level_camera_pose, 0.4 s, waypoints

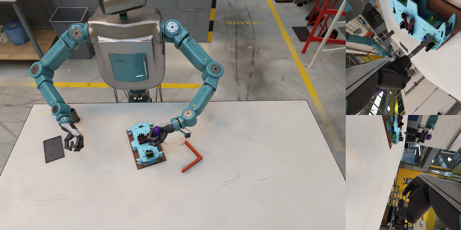R -489 1018 619, -15 51 -85, 93 -22 -29, 5, tips 17 33 107, 18 61 108, 6 43 74. L -110 955 610, -48 16 -86, 85 -15 -50, 0, tips 36 -65 102, 20 -35 71, 6 -34 70. Base. Camera 1148, -1 77 64, 100 1 0
R378755405485551415593478471005t500500500i500500500m500500500 L473739402452516414585485450000t500500500i500500500m500500500 B500500500

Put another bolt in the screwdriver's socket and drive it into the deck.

R361762408474570433583480447004 L473741402453517414586485450000t498495496i503489483m500491485
